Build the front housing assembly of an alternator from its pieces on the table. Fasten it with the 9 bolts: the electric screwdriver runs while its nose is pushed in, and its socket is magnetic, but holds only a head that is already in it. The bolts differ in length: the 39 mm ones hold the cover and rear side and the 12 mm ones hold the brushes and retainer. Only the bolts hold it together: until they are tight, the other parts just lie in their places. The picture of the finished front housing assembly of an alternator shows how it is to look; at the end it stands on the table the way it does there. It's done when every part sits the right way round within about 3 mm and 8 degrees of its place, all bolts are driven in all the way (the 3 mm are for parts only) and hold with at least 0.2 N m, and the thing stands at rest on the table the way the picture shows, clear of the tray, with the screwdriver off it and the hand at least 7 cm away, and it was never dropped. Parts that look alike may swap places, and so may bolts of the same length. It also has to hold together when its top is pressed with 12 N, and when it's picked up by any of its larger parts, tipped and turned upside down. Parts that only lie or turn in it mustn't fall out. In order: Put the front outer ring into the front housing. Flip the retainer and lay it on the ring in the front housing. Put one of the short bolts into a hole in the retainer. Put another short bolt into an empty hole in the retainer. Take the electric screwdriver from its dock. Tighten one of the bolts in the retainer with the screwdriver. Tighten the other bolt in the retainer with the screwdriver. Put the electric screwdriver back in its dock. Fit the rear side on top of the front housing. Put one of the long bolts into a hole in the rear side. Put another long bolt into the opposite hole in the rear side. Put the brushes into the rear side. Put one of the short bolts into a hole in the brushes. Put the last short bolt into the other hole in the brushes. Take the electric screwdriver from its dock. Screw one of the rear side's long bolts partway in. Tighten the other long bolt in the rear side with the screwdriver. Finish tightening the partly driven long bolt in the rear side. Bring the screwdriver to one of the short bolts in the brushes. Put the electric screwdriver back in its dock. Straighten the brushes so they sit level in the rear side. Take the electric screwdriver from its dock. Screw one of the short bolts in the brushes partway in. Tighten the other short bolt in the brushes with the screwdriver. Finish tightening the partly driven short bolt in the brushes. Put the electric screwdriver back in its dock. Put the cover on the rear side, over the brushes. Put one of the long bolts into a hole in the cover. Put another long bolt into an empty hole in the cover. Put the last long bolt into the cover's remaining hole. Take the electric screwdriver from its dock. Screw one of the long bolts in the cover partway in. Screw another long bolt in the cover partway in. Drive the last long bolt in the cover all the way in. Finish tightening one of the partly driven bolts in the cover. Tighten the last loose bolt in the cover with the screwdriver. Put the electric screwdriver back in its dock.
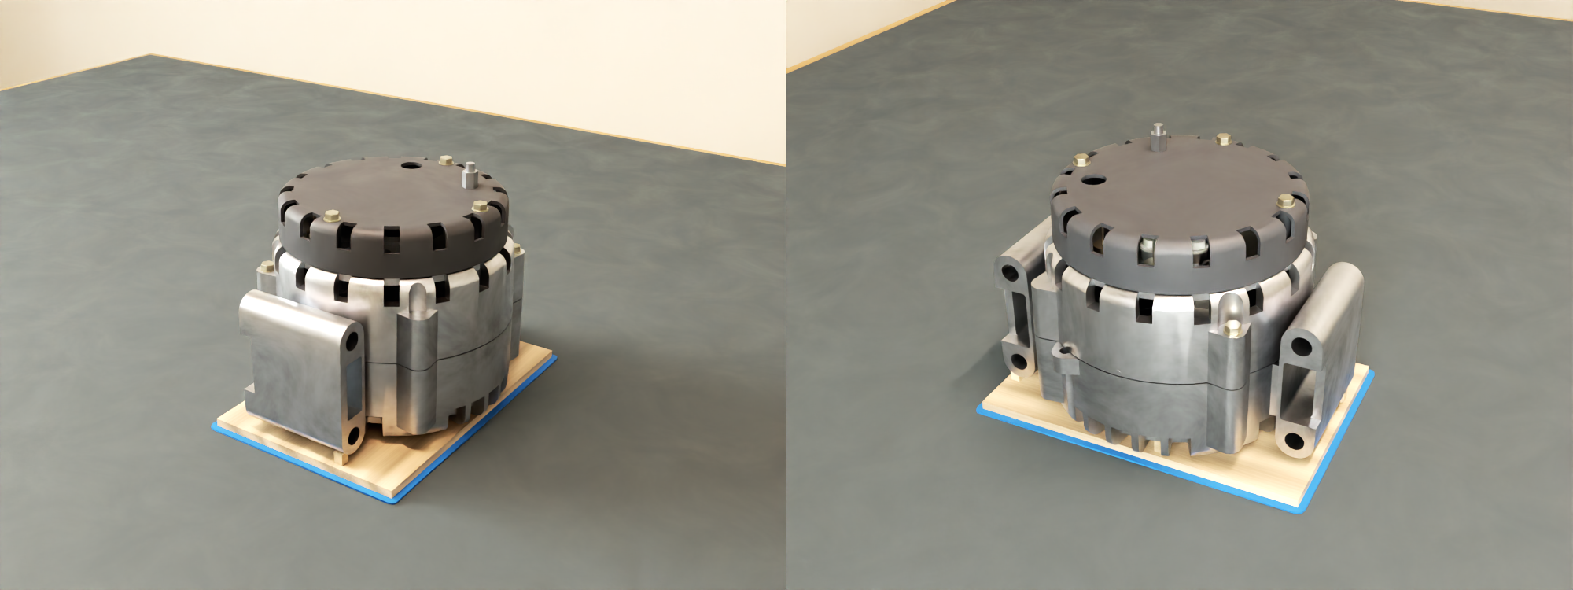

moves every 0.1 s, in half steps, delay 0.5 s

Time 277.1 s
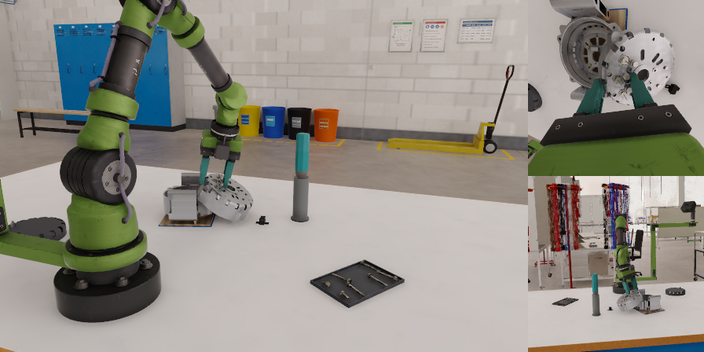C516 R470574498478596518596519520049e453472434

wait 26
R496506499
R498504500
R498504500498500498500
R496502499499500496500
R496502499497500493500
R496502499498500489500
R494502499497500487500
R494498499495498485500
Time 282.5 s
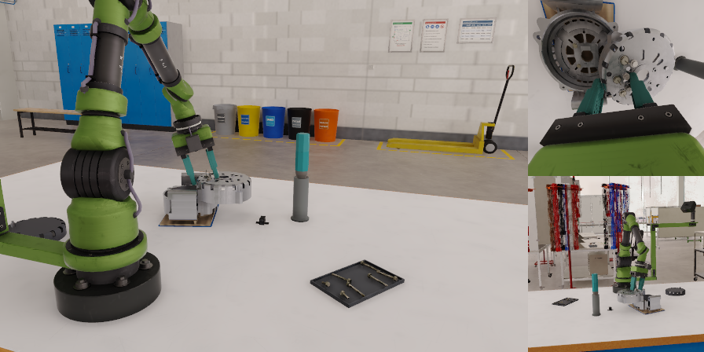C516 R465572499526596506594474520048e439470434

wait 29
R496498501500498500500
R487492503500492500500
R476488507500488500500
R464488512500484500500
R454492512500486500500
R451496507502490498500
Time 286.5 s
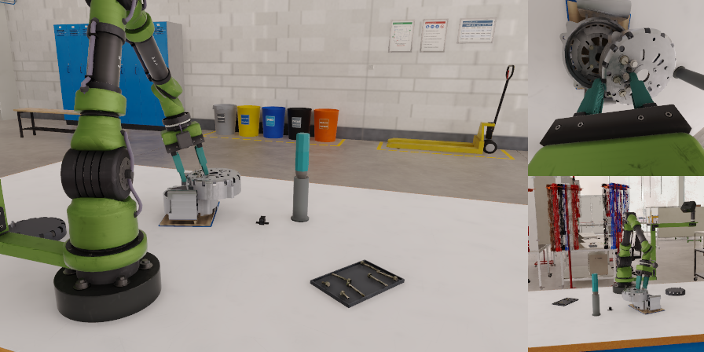C516 R457570502525597508592474531048e438470434

R502500500500500500493
hold
R508500500500500500493
hold
R500502498500500500493
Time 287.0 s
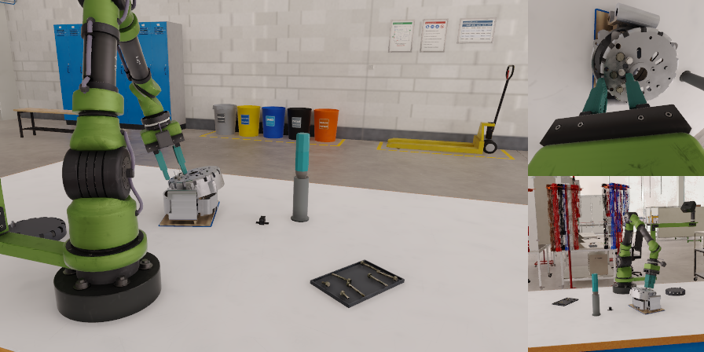C516 R445570503525596510590473533035e434470433

hold
R500502498500500500494
hold
R500502500500500502497
hold
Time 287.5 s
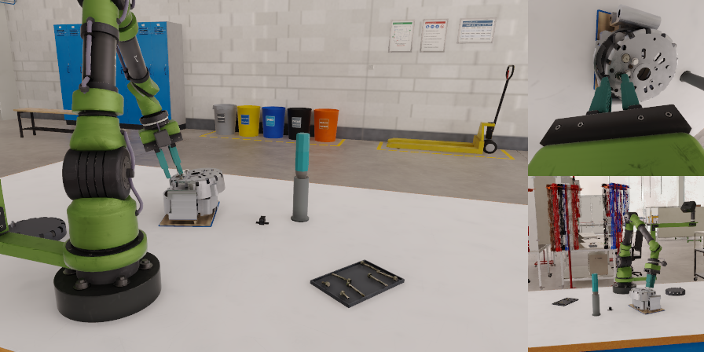C516 R445570503525596510590473533022e434470433

R498498498
hold
R500500500500500500497
hold
R500500500
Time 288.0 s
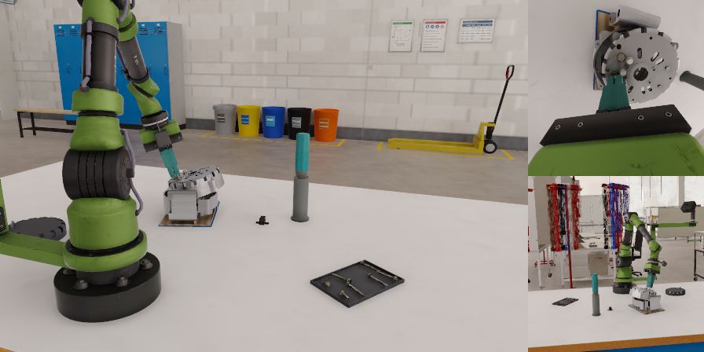C516 R445570503525596510590473533001e434470433

hold
hold
hold
hold
hold
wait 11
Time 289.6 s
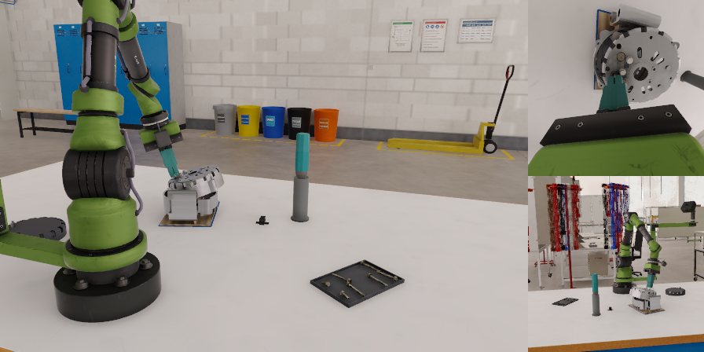C516 R445570503525596510590473533001e435470433

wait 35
R500498500500500502500
R502498500499500506500
R502498500500500508500
R502498500501500506500
R504498501501500506500
R504498501500500508500
R504498501500500508500
R504498499500500508500
R504498499501500506500
R504498499501500506500
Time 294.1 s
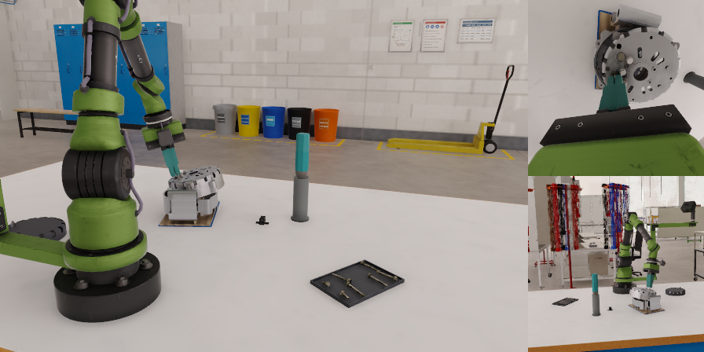C516 R446569503520597510592477533001e436470433

R504498501498500508500
R504498501498500508500
R504498501501500506500
R506498501501500506500
R506498501500500508500
